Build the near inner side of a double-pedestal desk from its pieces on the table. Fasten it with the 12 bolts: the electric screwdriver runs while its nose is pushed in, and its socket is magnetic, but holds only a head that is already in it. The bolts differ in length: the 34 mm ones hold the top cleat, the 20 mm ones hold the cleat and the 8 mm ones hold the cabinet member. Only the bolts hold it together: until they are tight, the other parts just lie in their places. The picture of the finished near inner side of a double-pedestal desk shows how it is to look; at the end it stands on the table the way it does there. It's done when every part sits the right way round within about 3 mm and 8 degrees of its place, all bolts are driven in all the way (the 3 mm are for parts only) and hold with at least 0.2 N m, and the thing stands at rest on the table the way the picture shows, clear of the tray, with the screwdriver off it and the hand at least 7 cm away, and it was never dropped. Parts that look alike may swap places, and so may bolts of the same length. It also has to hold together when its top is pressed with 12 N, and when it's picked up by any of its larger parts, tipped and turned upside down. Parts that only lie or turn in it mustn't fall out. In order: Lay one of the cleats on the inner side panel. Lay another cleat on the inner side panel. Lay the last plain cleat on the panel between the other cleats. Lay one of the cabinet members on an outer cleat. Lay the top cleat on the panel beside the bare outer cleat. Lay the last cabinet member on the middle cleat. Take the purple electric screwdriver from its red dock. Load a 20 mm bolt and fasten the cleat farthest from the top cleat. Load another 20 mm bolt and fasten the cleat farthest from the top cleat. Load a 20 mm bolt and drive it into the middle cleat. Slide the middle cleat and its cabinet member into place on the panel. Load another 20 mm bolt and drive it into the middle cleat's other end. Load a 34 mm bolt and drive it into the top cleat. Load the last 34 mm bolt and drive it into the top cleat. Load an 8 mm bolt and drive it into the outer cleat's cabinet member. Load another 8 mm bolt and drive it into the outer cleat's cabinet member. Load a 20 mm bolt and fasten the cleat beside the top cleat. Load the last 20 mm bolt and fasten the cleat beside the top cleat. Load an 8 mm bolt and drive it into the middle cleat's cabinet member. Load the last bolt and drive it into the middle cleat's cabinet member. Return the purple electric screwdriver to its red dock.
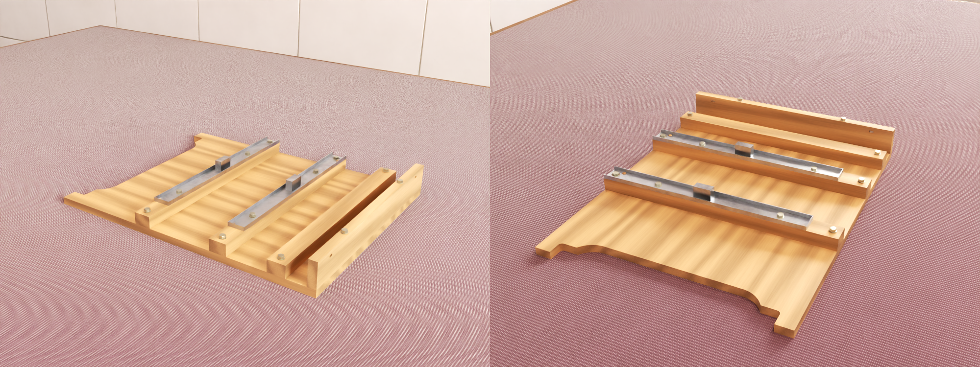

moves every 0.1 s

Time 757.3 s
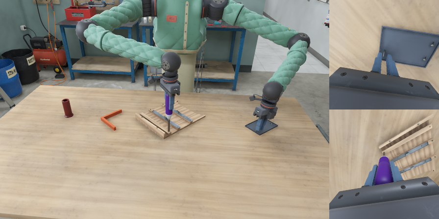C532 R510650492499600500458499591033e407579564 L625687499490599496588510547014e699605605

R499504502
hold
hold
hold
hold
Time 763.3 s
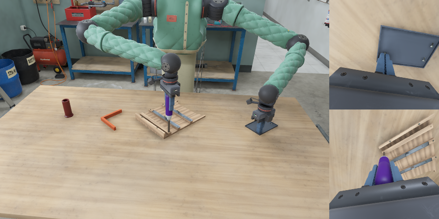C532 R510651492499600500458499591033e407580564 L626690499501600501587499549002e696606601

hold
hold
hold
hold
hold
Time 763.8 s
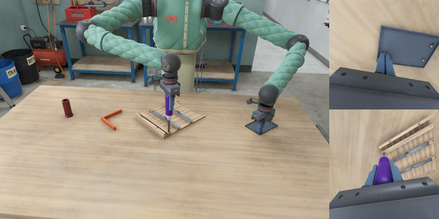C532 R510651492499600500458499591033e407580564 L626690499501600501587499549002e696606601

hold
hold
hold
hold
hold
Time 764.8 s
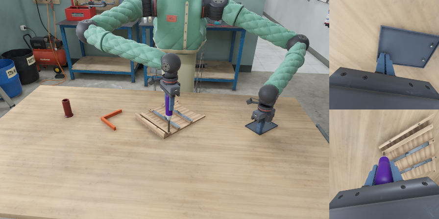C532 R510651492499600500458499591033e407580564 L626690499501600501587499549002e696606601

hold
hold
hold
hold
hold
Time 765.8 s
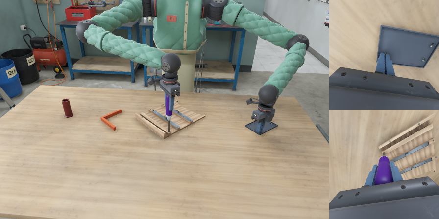C532 R510651492499600500458499591033e407580564 L626690499501600501587499549002e696606601

hold
hold
hold
hold
hold
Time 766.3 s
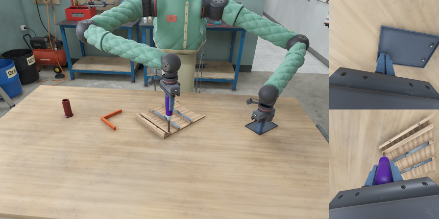C532 R510651492499600500458499591033e407580564 L626690499501600501587499549002e696606601

hold
hold
hold
hold
hold
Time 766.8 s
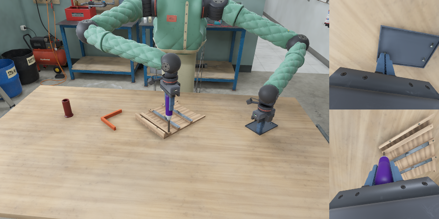C532 R510651492499600500458499591033e407580564 L626690499501600501587499549002e696606601

hold
hold
hold
hold
hold
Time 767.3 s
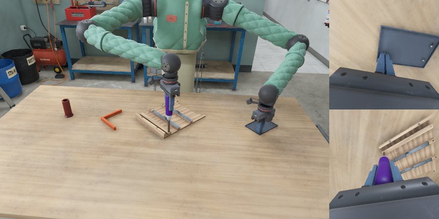C532 R510651492499600500458499591033e407580564 L626690499501600501587499549002e696606601

hold
hold
hold
L499495501
R499502501 L499491501499502500500
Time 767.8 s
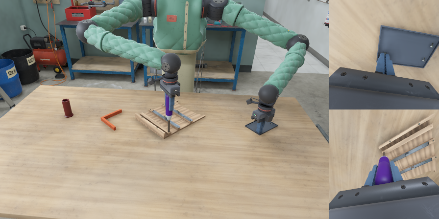C532 R510651492499600500458499591033e407580564 L626690499501600501587499549002e696606601

R500501501500500500500 L497486501499508501500
R501499499501500501500 L495482501498515502500
R502499495504500502500 L492479502496524503500
R504499491506500502500 L489478503493532503500
R506501488508500504500 L486478503491540503500
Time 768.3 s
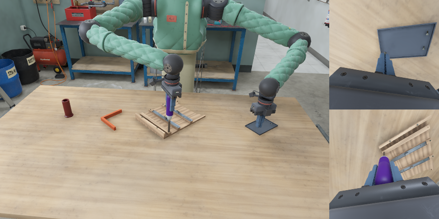C532 R511650490496600507458492590033e412579561 L623681500496600495598505518002e699603604

R507501487509500504500 L484478503490544503500e504492502
R507503486510500504500 L484479503489546502500
R507503486510500504500 L482481503487547501500
R507504486510500505500 L480485504486547500500
R506504487509500504500 L479489505485545498500
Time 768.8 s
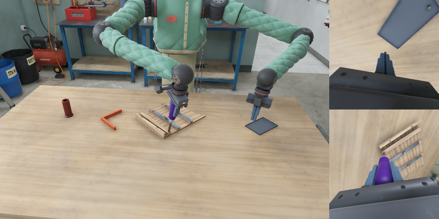C532 R515652482486595528460468586033e432580554 L614672501484597483579502438002e703598608

R505503487509500504500 L477491505483546497500e500499500
R505499488507500503500 L475494505482546496500
R506492489504500502500 L475495506481545495500
R506485492503500501500e537496495 L475496506480544494500
R510477496502501498500e529485495 L475495506478543493500
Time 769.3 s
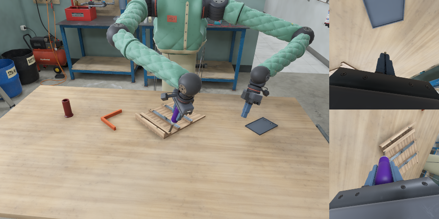C532 R518650476481590540463456581033e448580551 L602670503471591471509472404002e704597610

R515471501500501494500 L474496506477543491500e498504497
R521468508499502490500 L474498507476542490500
R527465514499503486500 L474493505475541489500
R532469522499505483500 L475497507475539488500
R537468527498505480500 L475496506473538488500
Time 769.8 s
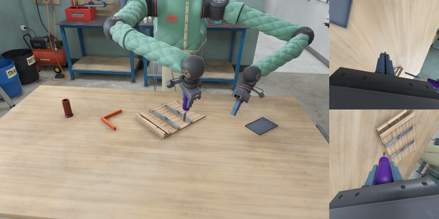C532 R529637479497592539459463583033e443573551 L590669505461583460444444439002e704597610

R538468529498505480500 L475495506472537487500
R536470528498504480500 L475495506471537485500
R530477523499503484500 L476494506471535484500e495500491
R523485518499503488500 L476493506470534484500
R516492514500502492500 L476491505468532483500
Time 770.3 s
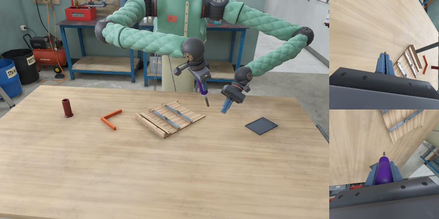C532 R547623492529589535456480587033e433577554 L578667508450571450414452517002e703597609

R509496509500501495500 L477491505469529484500
R503499505 L480492506474525485500
R501500503 L484493505479520488500
L489494504485513492500
R499498502 L493495502491508496500
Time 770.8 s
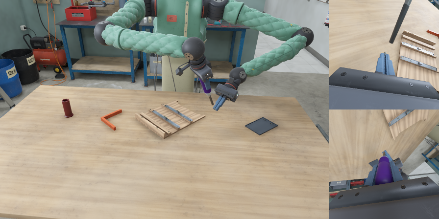C532 R551623495535587534456483588033e432579554 L568663510442559443428496569002e702597607

L496497502496504498500
L498498501
hold
hold
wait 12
R499498502
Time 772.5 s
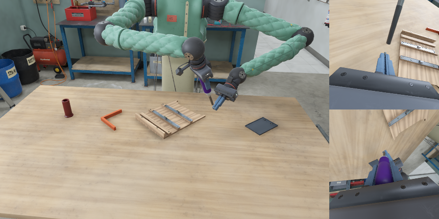C532 R551623495535587534456483588033e431579554 L567663510441558443430499572002e702597606

R500500502
R501503503
R503506504
R503507505
R503506505
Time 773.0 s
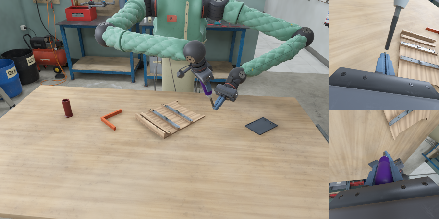C532 R553627496535587534456483588033e432581554 L567663510441558444430499572002e702597606

R502504504 L499498502
R501503504
R501503504
R501503504
R502504504
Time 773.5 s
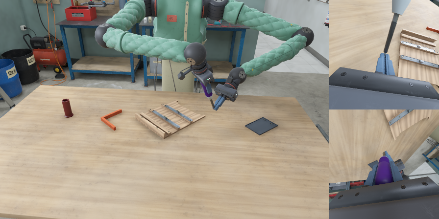C532 R554629497535588534456483588033e432582555 L567663510442559444430499572002e702597607

R502504504
R502504504
R501503504
hold
hold
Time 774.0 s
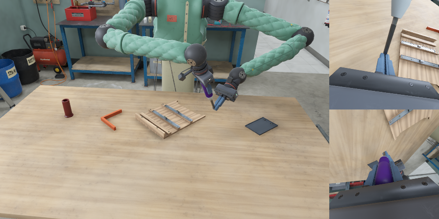C532 R554630498535587534456483588033e432583555 L567663510442559444430499572002e702597606

hold
R500499502
R499498501
R499497501
R499497501
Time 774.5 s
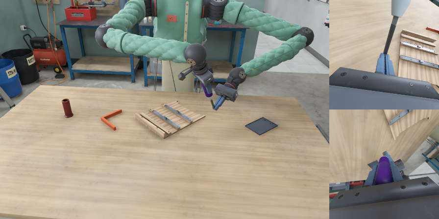C532 R554630497535587534456483588033e432582555 L567663510442558444430500572002e702597606

hold
R499498502
hold
hold
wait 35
L499498501499500500515
